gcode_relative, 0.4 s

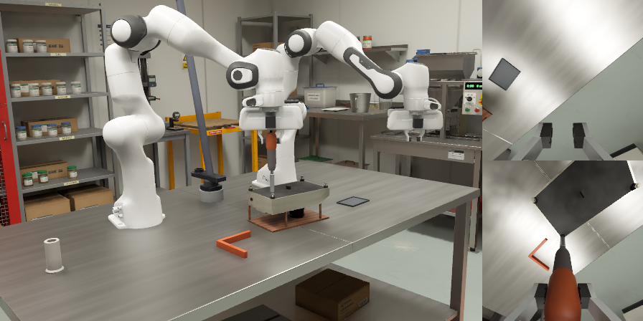R 462 -98 1067, 0 0 -100, 71 71 0, 34. L 599 535 1010, 0 0 -100, 71 71 0, 24. Camera 1541 -1150 1297, -75 64 -19, 65 76 -3

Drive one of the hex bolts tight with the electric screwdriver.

T1 G91 G1 X-0.2 Y0.1 Z-5.8 A0.0 B0.0 C0.0 S0.2
